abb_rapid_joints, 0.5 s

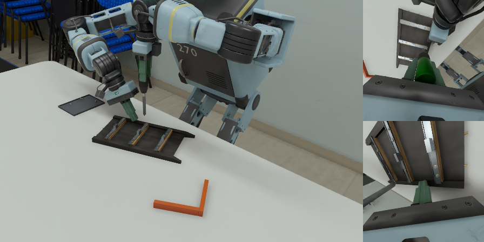R joints 100 38 -86 113 -90 61 -129, 408 -42 790, -16 50 -85, 27 -80 -53, 0. L joints 133 17 -87 108 103 -92 23, 414 12 970, 0 0 -100, -93 -38 0, 31. Torso joints 355. Base. Camera 1242 784 1461, -70 -51 -50, -63 77 8
T_ROB_R: MoveAbsJ [99.9,38.2,-86.5,113.4,-90.1,61.4,-128.6], vmax, fine, tool0;
T_ROB_R: g_MoveTo 0.0;
T_ROB_L: MoveAbsJ [133.3,16.9,-87.3,107.5,103.5,-92.2,23.4], vmax, fine, tool0;
T_ROB_L: g_MoveTo 31.2;
Set_torso [355.1];
Set_base [0.0,0.0,0.0];

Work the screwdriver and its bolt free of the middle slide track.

T_ROB_R: MoveAbsJ [101.0,38.7,-85.6,114.2,-89.1,62.7,-128.0], vmax, fine, tool0;
T_ROB_L: MoveAbsJ [133.3,16.8,-87.2,107.4,103.5,-92.3,23.4], vmax, fine, tool0;
T_ROB_L: g_MoveTo 0.3;
Set_base [-0.1,0.0,0.0];
